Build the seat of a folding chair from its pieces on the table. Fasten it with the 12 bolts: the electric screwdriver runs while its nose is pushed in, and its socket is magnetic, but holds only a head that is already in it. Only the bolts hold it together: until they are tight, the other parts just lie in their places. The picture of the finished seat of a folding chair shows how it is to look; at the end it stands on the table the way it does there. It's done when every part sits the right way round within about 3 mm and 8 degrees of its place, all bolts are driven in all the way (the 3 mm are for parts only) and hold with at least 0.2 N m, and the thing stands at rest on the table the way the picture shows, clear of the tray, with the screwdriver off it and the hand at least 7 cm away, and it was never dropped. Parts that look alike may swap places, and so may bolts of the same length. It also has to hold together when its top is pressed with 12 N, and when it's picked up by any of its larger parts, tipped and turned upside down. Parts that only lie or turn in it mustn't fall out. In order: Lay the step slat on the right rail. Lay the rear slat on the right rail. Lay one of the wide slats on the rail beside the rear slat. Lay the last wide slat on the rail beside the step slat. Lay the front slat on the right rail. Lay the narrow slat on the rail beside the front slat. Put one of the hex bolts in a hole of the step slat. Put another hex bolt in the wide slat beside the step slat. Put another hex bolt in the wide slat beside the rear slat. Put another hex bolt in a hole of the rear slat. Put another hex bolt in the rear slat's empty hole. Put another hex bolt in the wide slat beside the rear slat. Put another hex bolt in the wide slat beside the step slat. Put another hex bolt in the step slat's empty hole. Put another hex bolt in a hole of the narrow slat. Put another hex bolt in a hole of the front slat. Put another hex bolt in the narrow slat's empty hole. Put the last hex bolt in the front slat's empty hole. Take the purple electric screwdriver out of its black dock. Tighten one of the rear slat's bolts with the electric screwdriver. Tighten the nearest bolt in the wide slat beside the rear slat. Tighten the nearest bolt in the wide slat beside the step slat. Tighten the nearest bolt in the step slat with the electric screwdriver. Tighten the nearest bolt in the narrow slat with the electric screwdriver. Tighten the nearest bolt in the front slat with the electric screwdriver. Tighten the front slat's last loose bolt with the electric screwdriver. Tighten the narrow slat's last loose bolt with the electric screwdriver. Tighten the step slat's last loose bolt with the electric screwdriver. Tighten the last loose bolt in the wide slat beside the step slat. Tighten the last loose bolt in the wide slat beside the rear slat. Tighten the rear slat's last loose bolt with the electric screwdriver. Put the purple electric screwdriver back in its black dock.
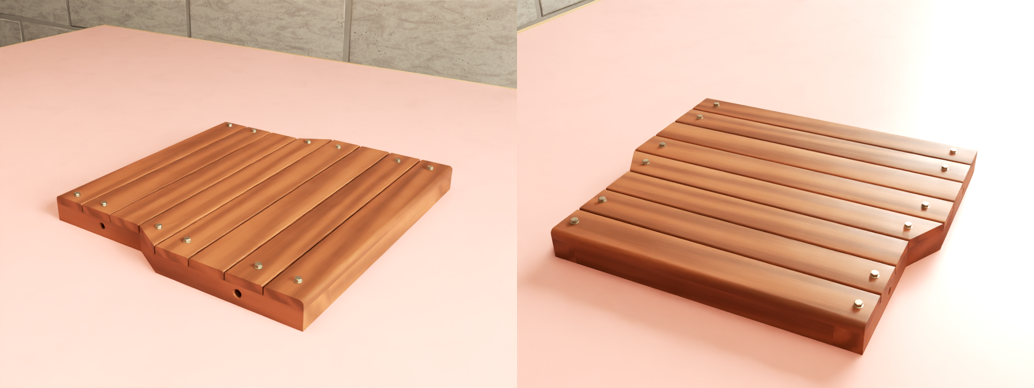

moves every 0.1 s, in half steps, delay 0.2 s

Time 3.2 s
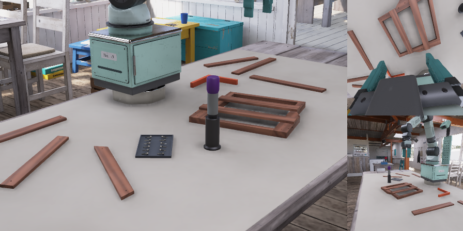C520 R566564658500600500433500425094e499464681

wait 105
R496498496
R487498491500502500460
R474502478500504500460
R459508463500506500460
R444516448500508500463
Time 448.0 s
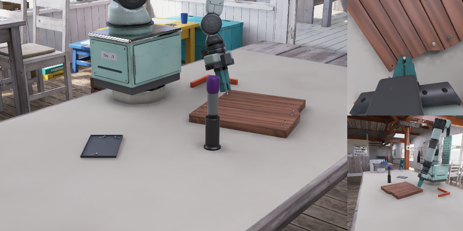C520 R544634683521594474425499434006e538500718

hold
hold
hold
hold
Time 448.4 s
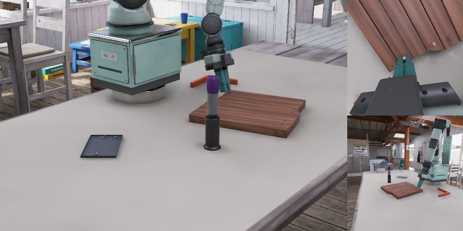C520 R544634683521594474425499434006e538500718

hold
R502502496
hold
R504502498
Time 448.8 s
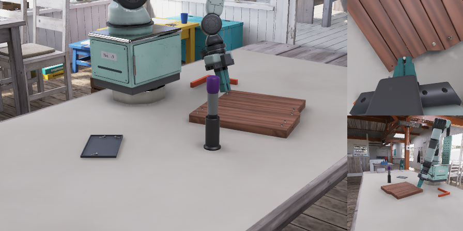C520 R544634683521594474425499434006e538500718

R504502500498500498500
R502502502
hold
R498500502
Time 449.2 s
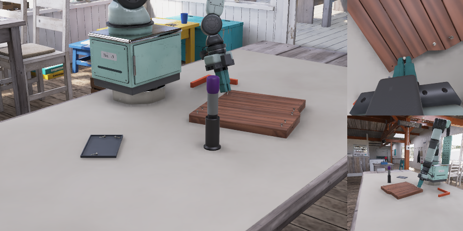C520 R545635683521594474425498434006e538500718

R496500500
R496502498
R496502496
R498502494
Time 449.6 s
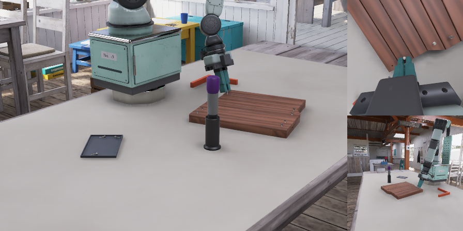C520 R544635683522594474425499434006e538501719

R500502494
R504502494
R506502496
R506500498
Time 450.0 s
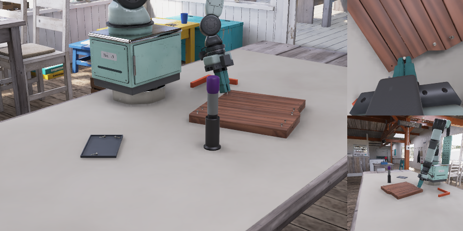C520 R544635683522594474425499434006e539501718

R506500500
R504502502
R502502504
R500500502
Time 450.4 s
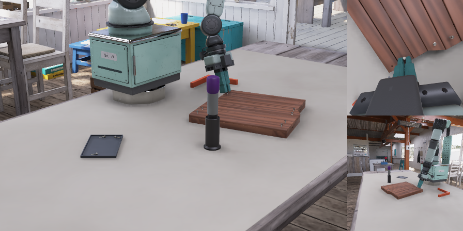C520 R544635683521594474425498434006e539501718

R498500500
R496500498
R496502496
R498502494
